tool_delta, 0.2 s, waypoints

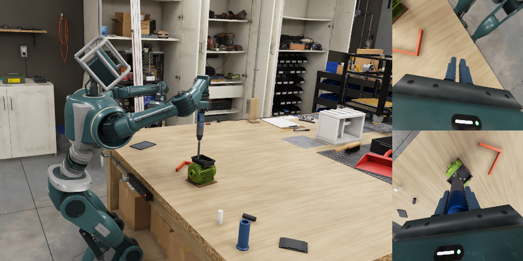R 49 488 1806, 0 100 0, -16 0 99, 35. L -200 573 2098, -14 87 -47, -95 0 30, 9. Base. Camera 795, 2 28 96, 100 -6 0

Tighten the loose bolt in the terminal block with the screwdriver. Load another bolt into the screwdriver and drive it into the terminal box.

R501501512500500500465 L496551470490479523501
